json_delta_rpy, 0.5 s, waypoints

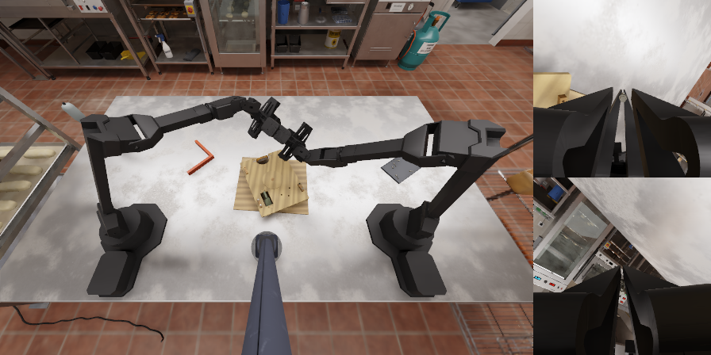R 420 -71 887, 88 35 -33, -48 59 -65, 2. L 425 -46 904, 24 -64 -73, 47 -58 66, 15. Head 0 60. Camera -93 0 1412, 50 0 -87, 0 -100 0

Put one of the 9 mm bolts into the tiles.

{"right": {"position": {"x": 0.0, "y": 0.1, "z": 0.1}, "grip": 0.00}, "left": {"position": {"x": 3.4, "y": -6.7, "z": -5.6}, "rotation": {"roll": -0.1, "pitch": 0.0, "yaw": 0.1}}}
